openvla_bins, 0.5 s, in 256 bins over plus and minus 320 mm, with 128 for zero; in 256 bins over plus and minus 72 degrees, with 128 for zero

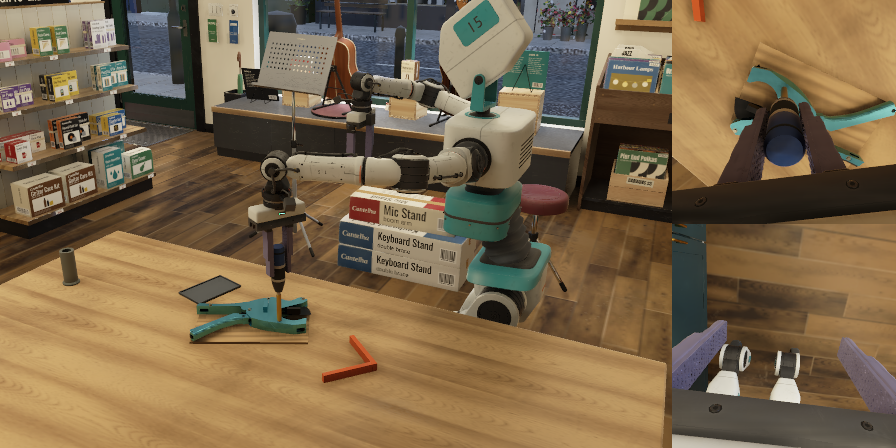R 81 -218 2189, -1 93 37, 46 -32 83, 128. L -139 108 1571, -1 93 37, -84 20 -51, 35. Base. Camera 868, 1 -93 -37

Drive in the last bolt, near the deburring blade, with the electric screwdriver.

128 128 128 128 128 128 255 128 129 128 128 128 128 49 128 128 128
